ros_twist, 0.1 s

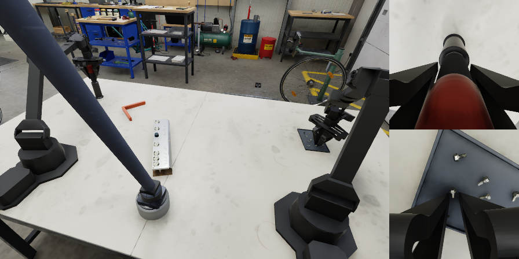R 446 -565 15, 2 -2 -100, 82 57 0, 10. L 583 619 130, 0 0 -100, -27 96 0, 34. Camera -310 -211 571, 77 20 -60, 26 -97 1

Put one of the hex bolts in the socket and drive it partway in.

right_twist: {linear: {x: 0.000, y: 0.000, z: 0.000}, angular: {x: 0.00, y: 0.00, z: 0.00}}
right_gripper: {position: 0.010}
left_twist: {linear: {x: 0.000, y: 0.000, z: 0.000}, angular: {x: 0.00, y: 0.00, z: 0.00}}
left_gripper: {position: 0.024}
